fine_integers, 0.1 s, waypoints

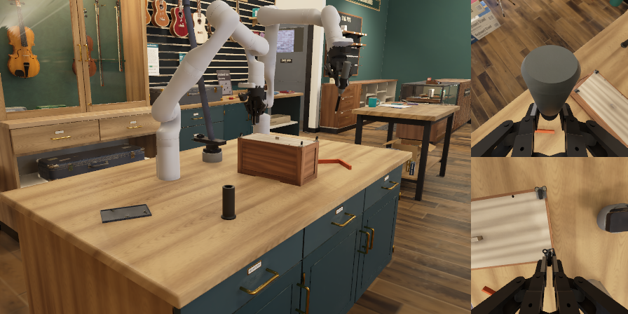R 236 36 228, 1 -1 -100, -100 10 -1, 8. L 563 193 400, 38 -30 -88, -63 -77 0, 30. Camera 1226 -1304 464, -62 75 -24, 77 64 1
23563,3586,22844,-21118,23236,-218,757,56330,19324,39981,27225,-9757,7050,3001

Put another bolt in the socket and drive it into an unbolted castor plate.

23578,3756,22620,-21073,23248,-200,0,56324,19326,40057,27104,-9924,7104,0
